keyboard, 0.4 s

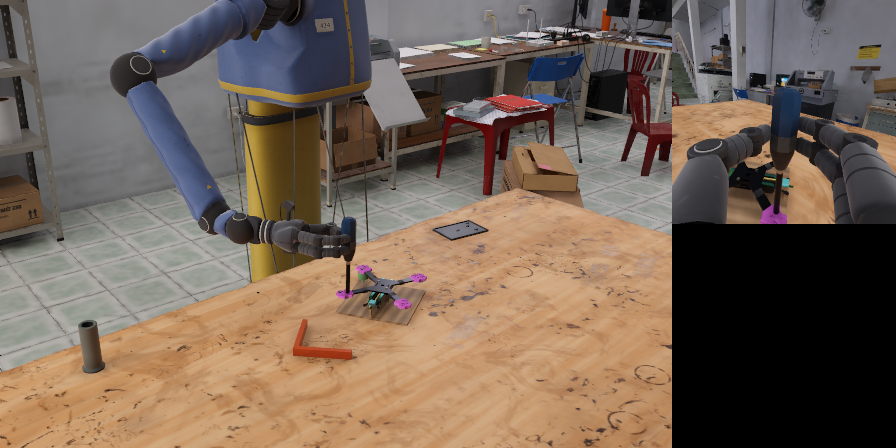R 20 699 1600, 97 1 -25, -25 -3 -97, 28, tips 0 -26 176, 15 24 177, -15 24 178. Base. Camera 893, 0 38 93, 100 0 0

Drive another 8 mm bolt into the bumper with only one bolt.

> x15
